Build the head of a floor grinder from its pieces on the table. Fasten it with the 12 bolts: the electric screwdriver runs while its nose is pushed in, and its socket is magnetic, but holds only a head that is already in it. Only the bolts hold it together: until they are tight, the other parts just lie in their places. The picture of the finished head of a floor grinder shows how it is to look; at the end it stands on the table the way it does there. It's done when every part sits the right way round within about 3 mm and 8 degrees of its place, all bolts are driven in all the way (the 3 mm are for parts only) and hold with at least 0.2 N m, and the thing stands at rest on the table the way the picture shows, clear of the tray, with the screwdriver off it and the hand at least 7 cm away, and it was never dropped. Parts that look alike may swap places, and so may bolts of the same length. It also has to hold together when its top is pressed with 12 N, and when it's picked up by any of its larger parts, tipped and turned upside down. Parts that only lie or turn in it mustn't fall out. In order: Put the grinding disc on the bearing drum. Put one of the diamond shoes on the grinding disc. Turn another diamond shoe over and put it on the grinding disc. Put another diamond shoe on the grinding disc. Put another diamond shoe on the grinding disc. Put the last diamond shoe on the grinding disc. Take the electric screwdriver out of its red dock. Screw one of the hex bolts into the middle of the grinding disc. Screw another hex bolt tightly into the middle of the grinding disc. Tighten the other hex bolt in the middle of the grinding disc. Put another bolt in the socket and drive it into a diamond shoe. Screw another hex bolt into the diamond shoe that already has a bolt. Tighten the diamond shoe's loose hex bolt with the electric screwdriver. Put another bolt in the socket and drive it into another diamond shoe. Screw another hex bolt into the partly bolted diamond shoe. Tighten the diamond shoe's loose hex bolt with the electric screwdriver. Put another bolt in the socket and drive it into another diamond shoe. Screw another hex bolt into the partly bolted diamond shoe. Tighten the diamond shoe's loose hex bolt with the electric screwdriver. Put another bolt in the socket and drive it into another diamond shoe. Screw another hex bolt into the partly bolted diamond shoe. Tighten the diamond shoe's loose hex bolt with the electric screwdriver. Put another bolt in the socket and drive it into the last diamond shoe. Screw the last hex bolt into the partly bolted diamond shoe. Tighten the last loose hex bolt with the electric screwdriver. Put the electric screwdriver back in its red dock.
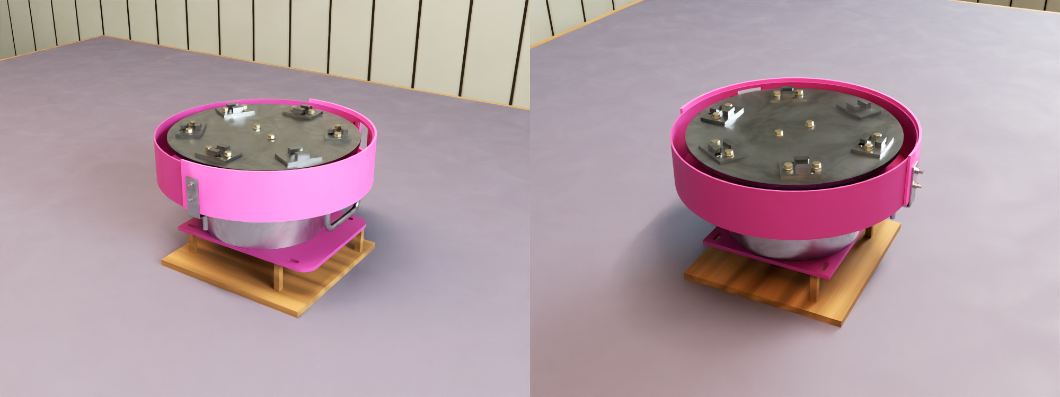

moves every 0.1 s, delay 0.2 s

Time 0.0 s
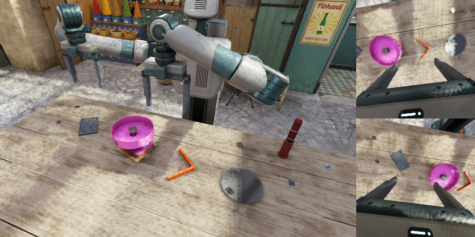C536 R406597446500600500594500467128e369567512 L492598401501600500594500466128e567564385

R501499501 L501499501
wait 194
R502498501
R502495501 L502495501
R502489500e500491498 L502490501e500492500
R502482500e500483498 L502482501
R502475501e500476499 L502476501
R501470501e500471499 L502471501e499472499
R501465501e500466499 L501466500e499468500
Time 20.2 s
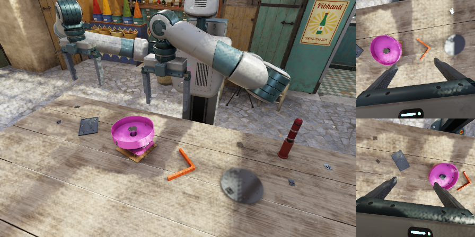C536 R406593446500600500594500467128e369565512 L492594401501600500594500466128e568561385

R501460501e500461499 L501460500e499462499
R502456501e499457498 L501456501e499458499
R502453501e499454498 L502453501e499455498
R502452501e498452497 L502452501e499453497
R501451501e497452497 L501451501e499452496
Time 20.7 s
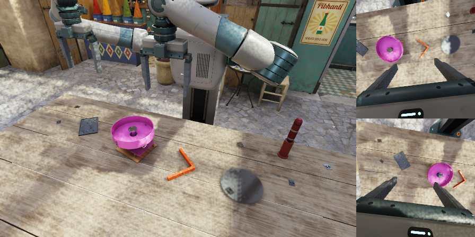C536 R406578446500600500594500467128e369551512 L492579401501600501594500466128e568547386

R501452500e496452497 L501453501e498453494
R501454500e494453496 L501454501e498454493
R502457501e493455496 L501457501e498457491
R502461501e492459496 L502461501e498460489
R502465501e491463496 L502466501e498465488
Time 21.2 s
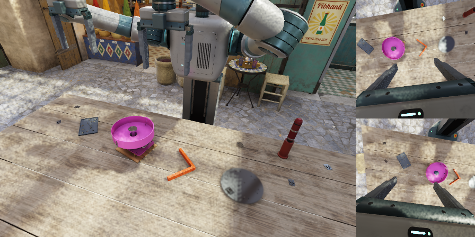C536 R406559446500600501594500467128e371532512 L492560401501600501594500466128e568528388

R501472501e490469495 L502472501e498470487
R501478501e490475495 L501478501e498476487
R501485501e490483495 L501485501e498483488
Re491490496 Le498490489
Re492495496 Le498496490
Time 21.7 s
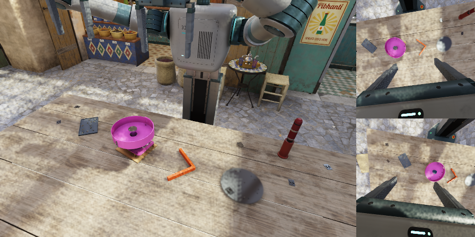C536 R406546446500600501594500467128e371518513 L492547401501600500594500466128e568514388

hold
hold
R502499501
hold
hold
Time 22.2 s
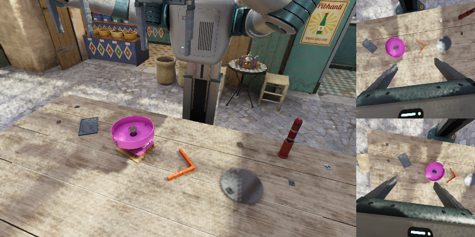C536 R406546446500600500594500467128e369516512 L492546401501600500594500466128e568513386

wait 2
B500502500
B498510500
B495522500
B492535500
B490546500
B489555500
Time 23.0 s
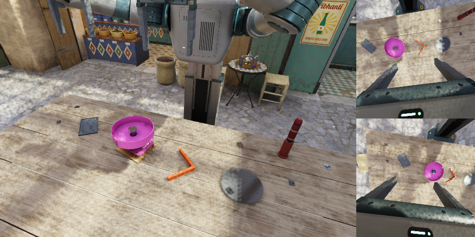C536 R411546446501600500594499467128e378516511 L497546401501600500594499466128e577513385

B488560500
B487561500
B487560500
B488556500
B490548500
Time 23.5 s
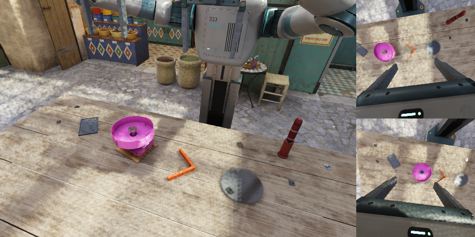C536 R441545441500600500594500467128e403516507 L527546397500600501594500467128e602513381

B492538500
B494527500
B497515500
hold
hold
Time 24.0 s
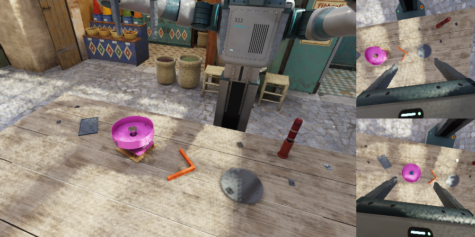C536 R466545438500600500594501467128e428516504 L552546393500600501594500466128e627513378

hold
hold
hold
hold
hold
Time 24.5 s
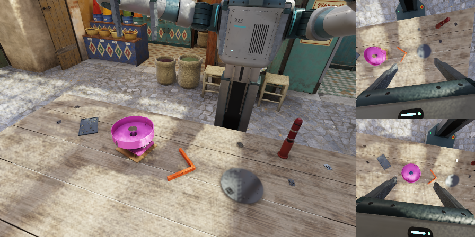C536 R465546439500600500594500467128e428516504 L550546394501600500594499466128e627513378

hold
hold
hold
hold
hold
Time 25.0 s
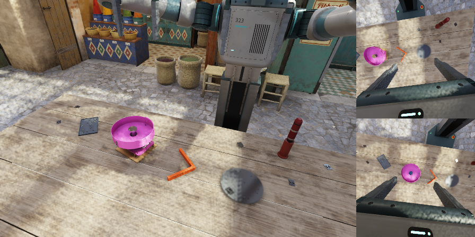C536 R465545439500600500594500467128e428516504 L551546394501600500594500466128e627513378

hold
hold
hold
hold
hold
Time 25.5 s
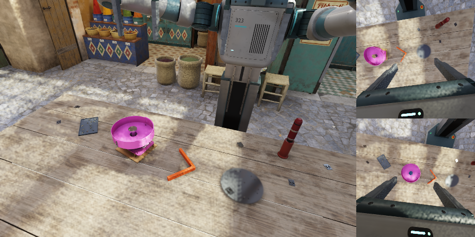C536 R465545439500600500594500467128e428516504 L551546394501600500594500466128e627513378

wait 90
R503501499500501500493 L503502501500499500489
R507504496500504500500e502495498 L505508500500497501500e509496500
R514511491500509500483e503489495 L509519498499495502464e520493499
R523518485500515500500e505485490 L515532496498491503500e532492499
R531526478500521500478 L520544495498487504468e538500497
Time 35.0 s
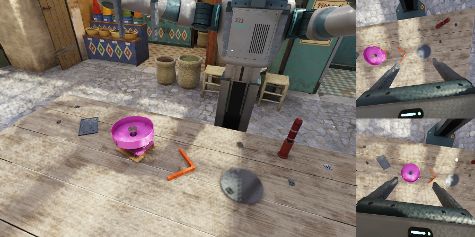C536 R467547437500600500593500463104e429515504 L552549393500600500595500469089e630512378

R537533473500526500500 L523554494498484505500
R540537470500528500479e510497465 L525560493499483505478
R541539469499529500500 L525562493499482505500
R541539469499530500482 L525562493499482506495
R542539469499530500500 L525562494499482506500e538538496
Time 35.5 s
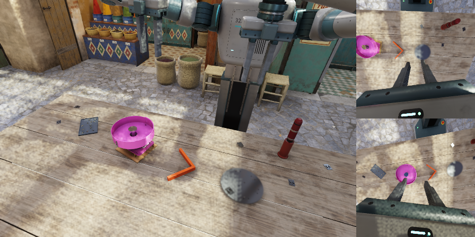C536 R479559427500600501577501437060e431512496 L559568391495600497599504487037e642514376

R543538469499530500491 L525562494499482506500
R544538468499530500500 L525562495499482506500
R543539468499530500500 L525562495499482506500
R542540468499530499500 L525563495499482507500
R542539468499530499500e526509453 L525563494500482507500
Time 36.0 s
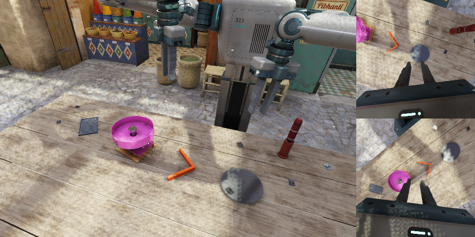C536 R495575414499600501544501410033e437512478 L569594387488599493598512513032e658530374

R542539469499530500500 L525563494500482507500
R542538469499530500500 L524561494500483507500
R542538469499530500500 L523558495500484506500
R542538468499530500500 L520550496500486505500
R542539468499529500500 L515537497500489504500
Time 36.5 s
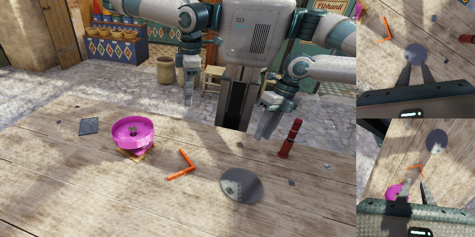C536 R514593399499600501498501400033e450517454 L579623384481598489589522540032e676553378

R542539468499529500500e539519459 L510524498500493503500
R542539468499530499500 L505513500e508506504
R541539468499530500500 L502505501
R542539469499530500500
R542539470499530500500
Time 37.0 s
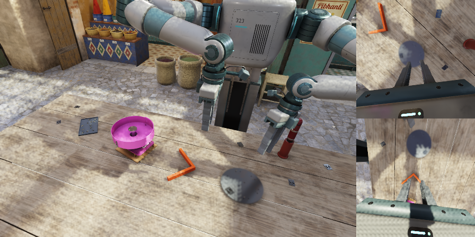C536 R531610385500600501457501410033e466524437 L584633383478597487584525548032e682559381

R541539470498530500500
R540537470498529500500
R537535471498527500500
R531530475499524500500
R523522481499518500500
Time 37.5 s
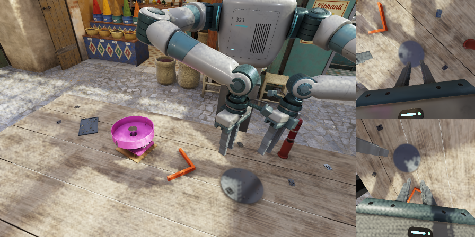C536 R546624373499600501426500432033e481533426 L584633383478597487584525549032e682559382

R515514487499512500500
hold
R503502498499503499500
hold
hold
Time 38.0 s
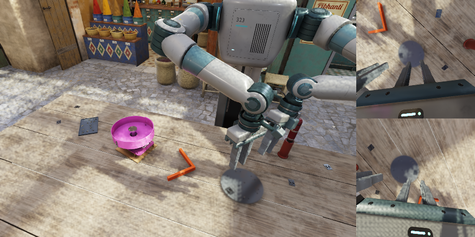C536 R554632366499600501414500449033e493540420 L584633383478597487584525548032e682559381

hold
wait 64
R499501501 L499501501
R499506501 L500506501
R499515502 L500515501
R500527502 L500527501
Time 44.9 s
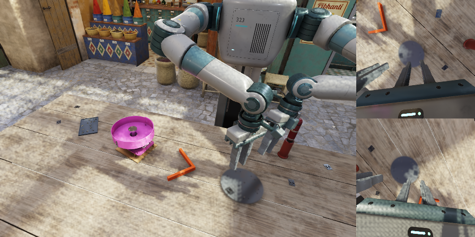C536 R554632366500600501414500450033e493541420 L584633383478597487584525548032e682559381

R500537501499501500500 L501538501500501500500
R501546501 L501546500
R501550502500501500500 L501550501
R501549502500501500500 L501549501500501500500
R500543502 L501544502
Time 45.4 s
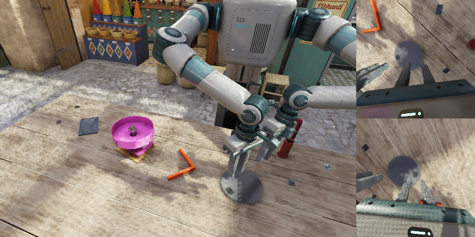C536 R554646366500600500413500451033e495551420 L584647382478597488584525548032e682568384

R499536502499501500500 L501536501
R499528502 L500528500e497513503
R500519502 L500519500
R500511501 L500512501
R499505501
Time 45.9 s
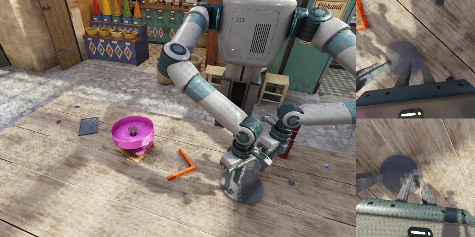C536 R554662366500600501412500452033e499561420 L584664382478597488584525547032e681576386

hold
hold
hold
hold
hold
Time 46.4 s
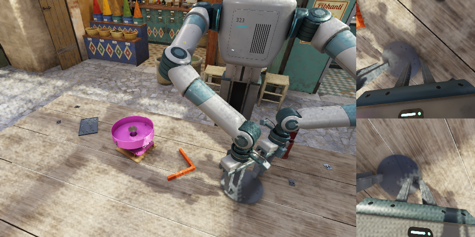C536 R554665366500600500412500452033e499562420 L585666382478597488584525547032e681577386

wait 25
L499500501
R500501501 L499501502
R500503501 L498503502
R500505501 L498505502
R500506501 L498506502
R500506501500499500500 L499506502
R500506501 L499505502
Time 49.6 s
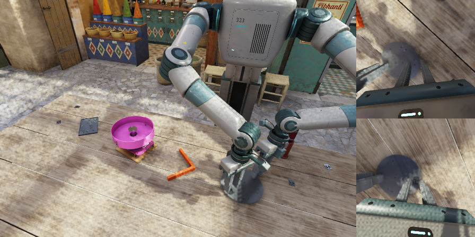C536 R554666366500600500412500452033e499562421 L584667382478597488584525547032e680578386

R499505501 L500505501
R499504501 L500505501
R499503501 L500505501
R500502501 L500504502
L499503502
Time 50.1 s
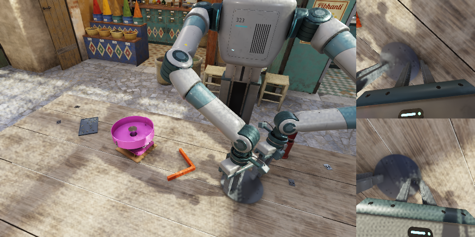C536 R554669366500600501413500451033e500564421 L584670383478597488584525547032e680579387

L499502501
L499501501
hold
hold
hold
hold
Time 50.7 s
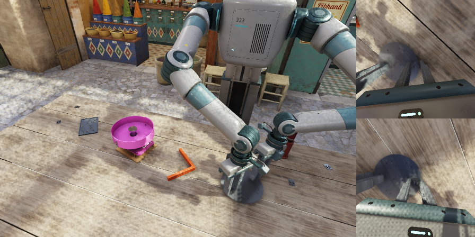C536 R555669366500600500413500451033e501565421 L584671383478597488584525547032e679580387

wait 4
R499500501
R499501502
R499502502
R499502502
R499502501
R499502501
R499502501
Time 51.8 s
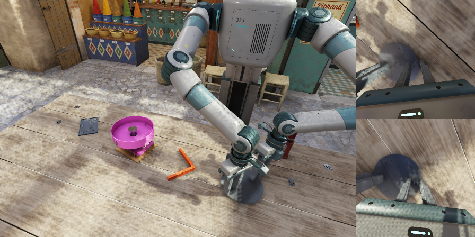C536 R554670366500600500413500451033e501565421 L584671383478597488584525547032e679580387

R499499501 L499499501500500500500
hold
hold
hold
hold
L500499501
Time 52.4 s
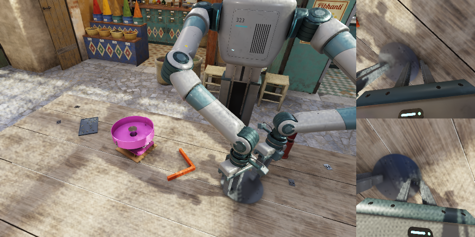C536 R554670366500600500413500451033e501566421 L584671383478597488585525547032e679580387

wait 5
R499498501
R500497501
R500497501500500500495
hold
hold
hold
R499499502500500500480
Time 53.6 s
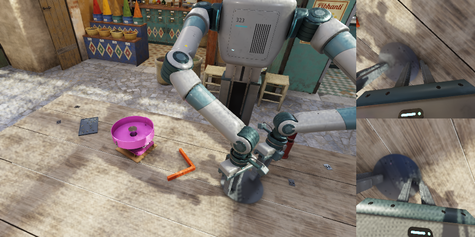C536 R554670366500600501413500451028e501565421 L584671383478597488584525547032e679580387

hold
hold
hold
R499499502500500500492
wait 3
L499499500
L497499500
L496499499
L494499498
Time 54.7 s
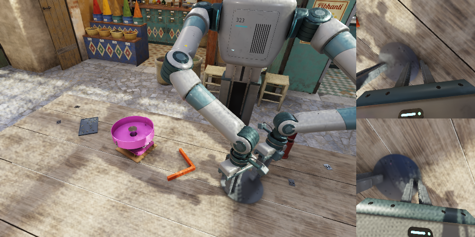C536 R554670366500600500413500451017e500565421 L584671383478597488584525547032e679580387

L494499498
L494500498
L493500498
R500499502500500500500 L493500497
L493500497
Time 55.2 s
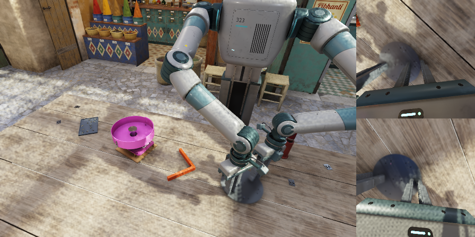C536 R554670366500600500413500451017e500565421 L583671382479597488585524548033e678580386

hold
hold
hold
hold
hold
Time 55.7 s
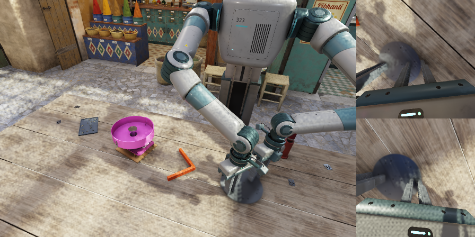C536 R554670366499600500413499451017e500565421 L582671382480597489585522548035e676580386

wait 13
L494499498
R502498502 L494497498
R502496502 L494494498
R502492502 L494490498
R503488503 L495486499
R504484503 L496482499
R505481502500498499500 L496480500499499502500
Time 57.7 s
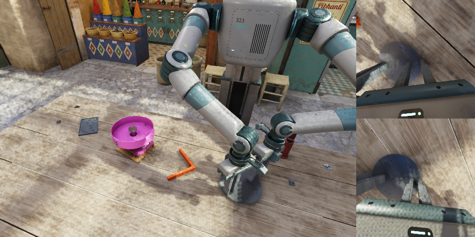C536 R553669365499600500413499451017e500565421 L582670381480597489585523548034e676580386

R505481500500495499500 L495481501499495502500
R506484499500491499500 L494484502499491501500
R508488497500486499500 L492488504499486501500
R510491496501482499500 L490491506499482501500
R512494494501478499500 L488493507499478501500
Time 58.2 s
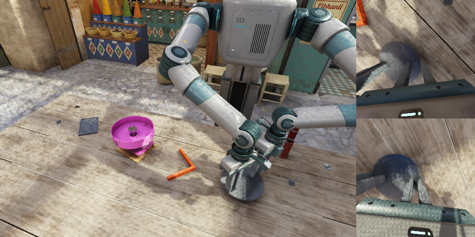C536 R554663364499600500417499444017e499561420 L581664382481597487581523554034e676578385

R514495494501476498500 L487494507498476501500
R515496494500474498500 L486495507498474501500
R515496495500473498500 L486495507498474502500
R515497497501474499500 L485495505498474502500
R516498498501475499500 L486497504499475501500
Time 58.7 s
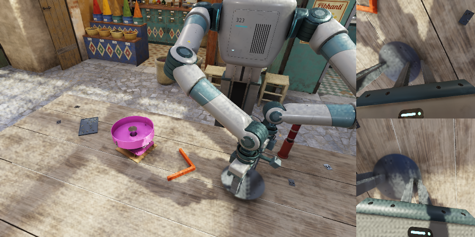C536 R557662361499600500437499423017e503561419 L578663386486597482562523575034e671583385

R514501500501478499500 L487499502498478501500e478512501
R512504501501482499500 L489502501498482501500
R509508503501488499500 L492506499498488501500
R507511504501493499500 L495509498498492501500
R505512505 L497510496
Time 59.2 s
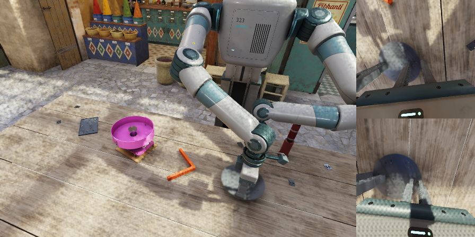C536 R562663358499600499465499406017e510563418 L574665389492597478535523591034e661590387

R503511505 L498509496
R503508505 L498507496
R503506505 L498504497
hold
hold
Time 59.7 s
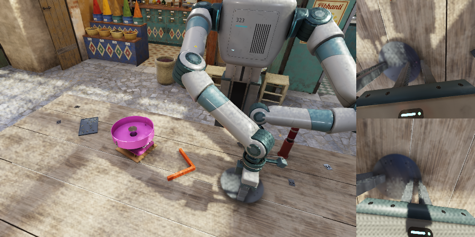C536 R562667358499600499467499406017e511565418 L573669389493597478532523592034e660592388

R502499505
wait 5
L498497496
hold
R502499505 L498498496
R502500505 L498498496
R502501505 L498499497
R503501505 L498500497
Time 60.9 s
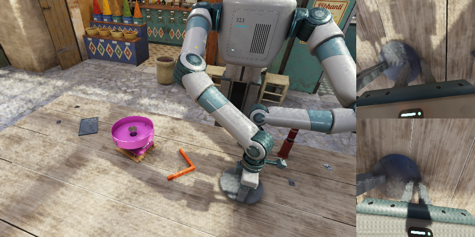C536 R562669358499600499467499406017e512566418 L573670389493597478532523592034e660593388

R503501505501499500500
R503501505 L498499496
R502501505 L498500496
R499496502500500500500 L500499501500500500500
R499496502
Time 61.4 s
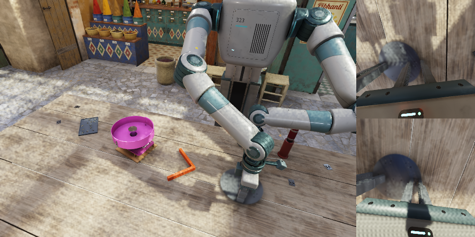C536 R562670358499600499467499405017e512567418 L573671389493597478532523592034e660593389

hold
hold
hold
hold
hold
hold
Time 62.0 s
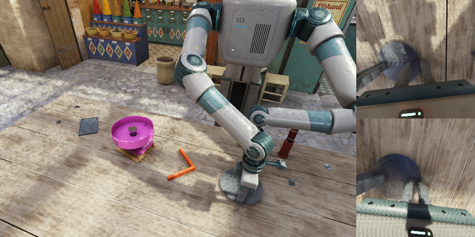C536 R562670358499600499467499406017e512567418 L573671389493597478532523592032e660593389

hold
L499499501
L500499502
L500499504
L501498505
L501498506
R500496501500500500505 L501499505
L501499504
R500499501500500500515 L500499503
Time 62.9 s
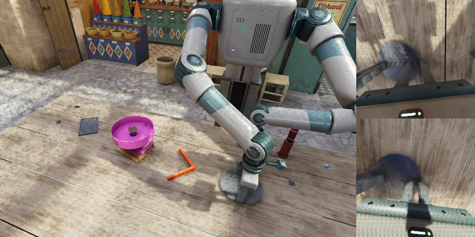C536 R562670358499600499467499406017e512567418 L574671390493597478532523592032e661594389

R500499501500500500509
R499499502 L500497502
R499495501500500500506 L500494501
R499490501 L500490501
R500486501 L500487501
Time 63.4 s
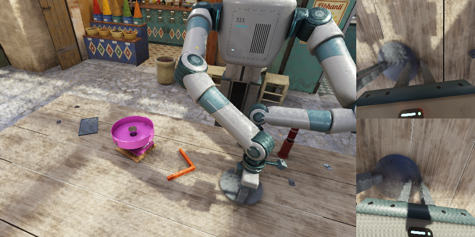C536 R562669358499600499467499406026e513567418 L574671391493597478532523592032e661594389

R500484502 L500485501
R500486502 L499486501
R499489501 L499489501
R499493501 L499493501
hold
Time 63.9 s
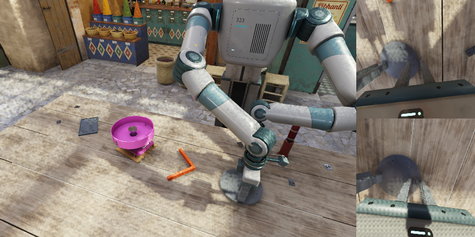C536 R562664358499600499467499406032e511563418 L574666391493597478532523592032e661592388

hold
hold
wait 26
R495497503 L505498499
R489496505 L512496497
R476493510 L524493492
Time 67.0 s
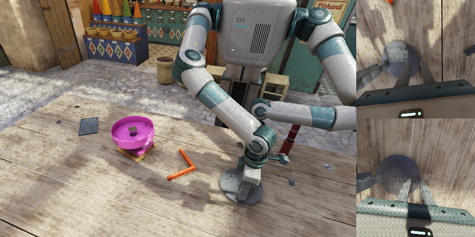C536 R562663358499600499467499406032e511563418 L574665391493597478532523592032e661591388

R464491515 L536491488
R455490522 L544490479
R451489528 L547489471501500499500
R451489535 L546489460502500499500
R454490542 L542489453503500499500
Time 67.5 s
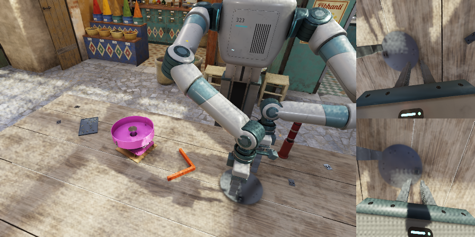C536 R552661362499600499467498406032e499560420 L584662386493597478532523592032e672587388

R458491546 L538489449505500499500
R464492548500500500500 L535489450506500498500
R478493543499501500500 L526490457509500497500
R495494535497501501500e481492511 L513491467511500496500
R519496524495501501500 L492493480512501496500
